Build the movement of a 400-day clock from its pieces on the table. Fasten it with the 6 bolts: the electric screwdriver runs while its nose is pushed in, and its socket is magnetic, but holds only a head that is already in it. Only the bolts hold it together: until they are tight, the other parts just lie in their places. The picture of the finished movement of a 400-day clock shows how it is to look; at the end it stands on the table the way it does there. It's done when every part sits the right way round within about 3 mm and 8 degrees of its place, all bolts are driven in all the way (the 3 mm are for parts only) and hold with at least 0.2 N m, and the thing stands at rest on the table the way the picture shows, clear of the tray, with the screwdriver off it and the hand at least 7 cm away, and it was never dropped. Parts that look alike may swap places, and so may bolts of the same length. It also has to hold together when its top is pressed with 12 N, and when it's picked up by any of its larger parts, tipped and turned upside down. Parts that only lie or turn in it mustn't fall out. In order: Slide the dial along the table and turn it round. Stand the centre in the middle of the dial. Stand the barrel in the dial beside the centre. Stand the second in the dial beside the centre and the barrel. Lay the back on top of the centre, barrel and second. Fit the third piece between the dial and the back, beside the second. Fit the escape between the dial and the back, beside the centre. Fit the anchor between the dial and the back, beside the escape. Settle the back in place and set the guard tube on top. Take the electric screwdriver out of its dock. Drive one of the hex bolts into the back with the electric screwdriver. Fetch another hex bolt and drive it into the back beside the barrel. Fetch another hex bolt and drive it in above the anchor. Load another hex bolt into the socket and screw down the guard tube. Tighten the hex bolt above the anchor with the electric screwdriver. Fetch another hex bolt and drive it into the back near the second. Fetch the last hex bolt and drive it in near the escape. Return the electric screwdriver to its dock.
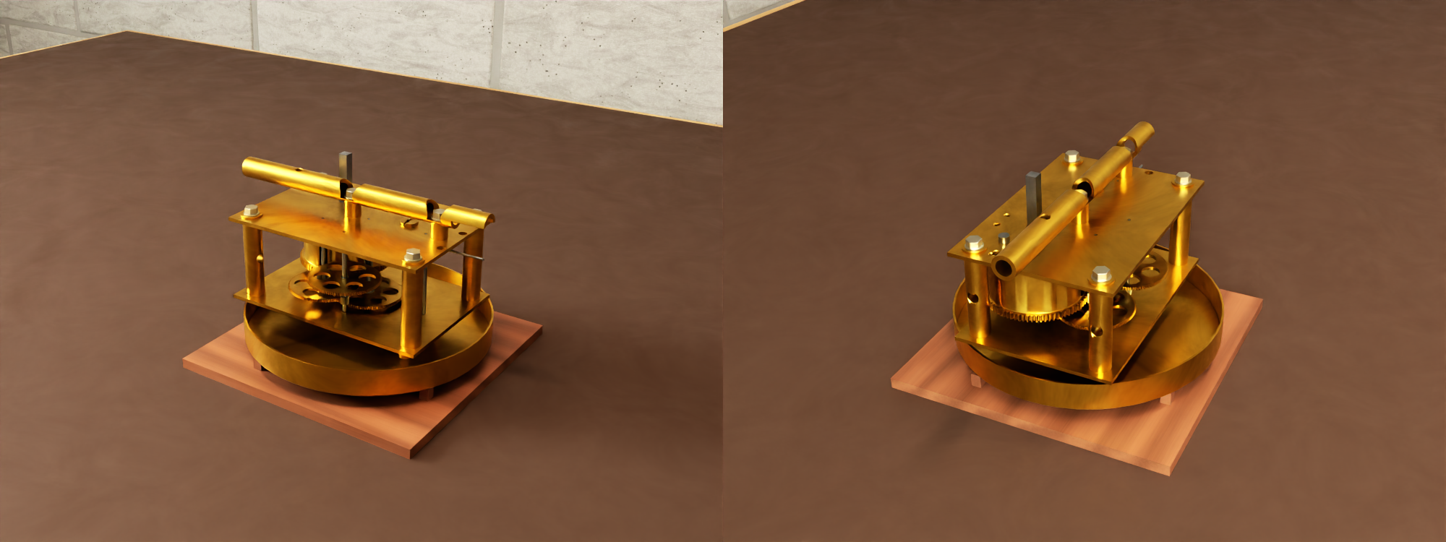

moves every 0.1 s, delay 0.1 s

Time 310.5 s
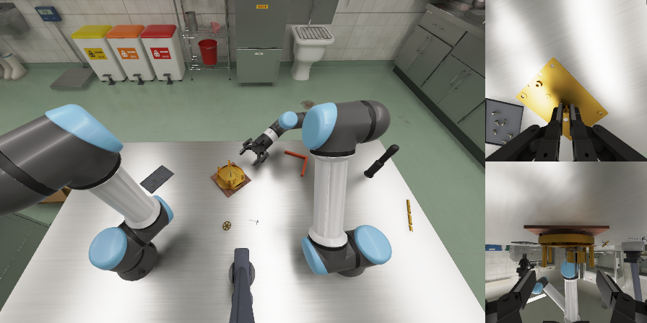C553 R505695396428535440564501423085 L341692374499600501409499541009

L541490531501529499500
L544490529501529500500
L545492527501529500500
L544493524500528499500
L546493522500528499500
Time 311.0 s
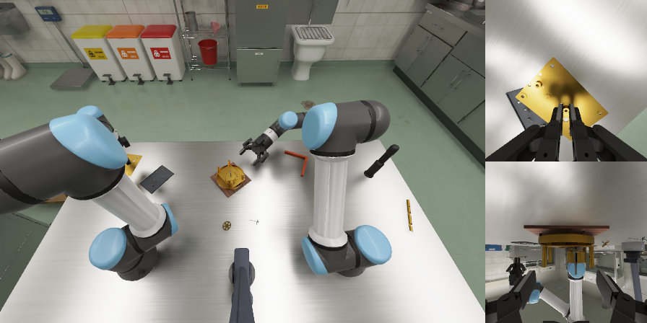C553 R505695396428534440564501423085 L364687390499600501444499583009

L548493520500527499500
L550493517500527499500
L549493513500527499500
L549493511500527499500
L549492509500526499500
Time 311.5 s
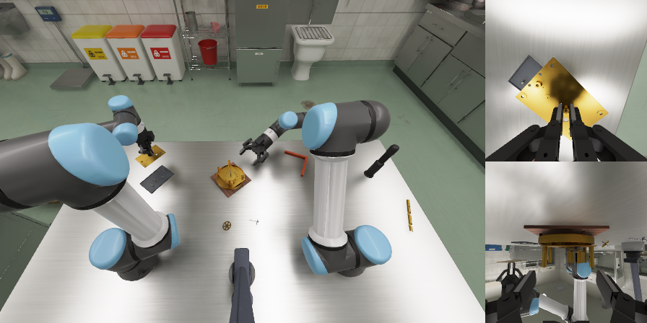C553 R505695396428535440564501423085 L390683400500600500493500600009

L551492507500526499500
L551492504501526499500
L551493501500526499500
L551493498500525499500
L551494495500525499500
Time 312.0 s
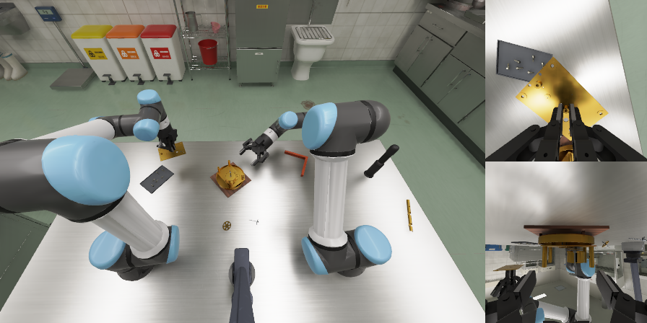C553 R505695396428534440564501423085 L417679403500600500541500591009

L549495494500525499500
L549495492500525499500
L549493490500525499500
L549492488500525499500
L549493485500525500500
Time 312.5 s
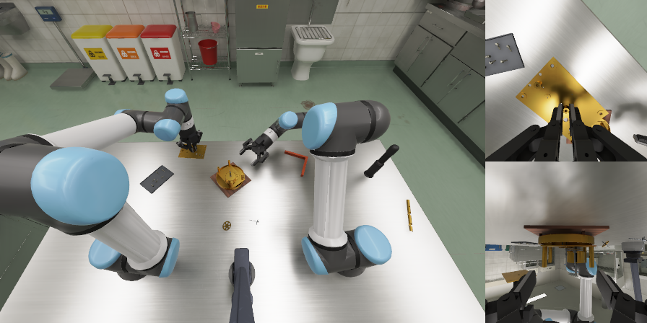C553 R505695396428534440564501423085 L444677399501600500578500562009

L548494482500524500500
L548494478500523499500
L547493477500523499500
L546492476499523499500
L543495475499523499500
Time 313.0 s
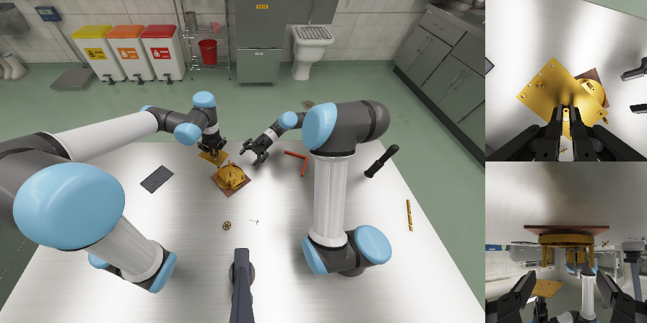C553 R505695396428534440564501423085 L471673388500600500598500521009

L538499475500521499500
L524510482500514499500
L510521492500506499500
L502523498
L500516500500500500500
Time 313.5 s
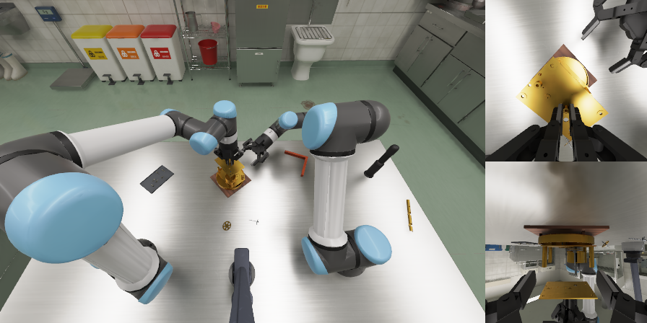C553 R505695396428534440564501423085 L487677378501600499600499490009

L499508500
hold
hold
hold
hold
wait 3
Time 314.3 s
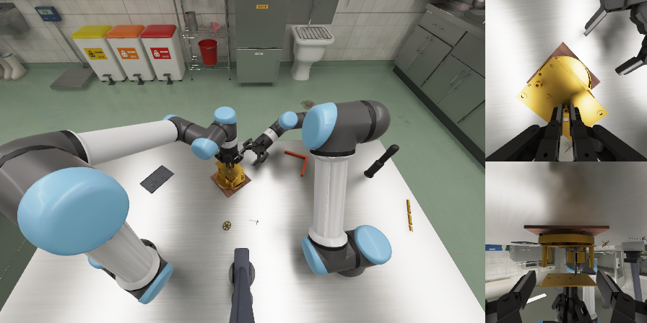C553 R505695396428534440564501423085 L487681377501600499600499490009

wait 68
L500500501499499501500
L501499501499498501500
hold
hold
hold
hold
hold
hold
hold
hold
hold
hold
hold
hold
hold
hold
hold
hold
hold
hold
hold
hold
hold
hold
hold
hold
hold
hold
hold
hold
hold
hold
hold
hold
hold
hold
hold
hold
hold
hold
hold
hold
hold
hold
hold
hold
hold
hold
hold
hold
hold
hold
hold
hold
hold
hold
hold
hold
hold
hold
hold
hold
hold
hold
hold
hold
hold
hold
hold
L500500500501500501500
